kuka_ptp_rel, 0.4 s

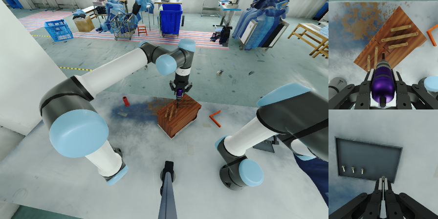R joints -60 0 138 139 90 -63, 357 -668 54, 0 0 -100, -5 100 0, 2. L joints 36 8 78 86 90 36, 425 -11 367, -1 1 -100, 0 -100 -1, 35. Camera -87 11 856, 60 9 -80, 15 -99 0

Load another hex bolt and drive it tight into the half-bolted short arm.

R: PTP_REL {A1 -1.51, A2 -1.33, A3 -1.15, A4 -4.75, A5 -2.46, A6 0.44}
R: GRIP(0.0)
L: PTP_REL {A1 0.10, A2 0.08, A3 0.35, A4 0.42, A5 0.00, A6 0.10}
L: GRIP(25.7)
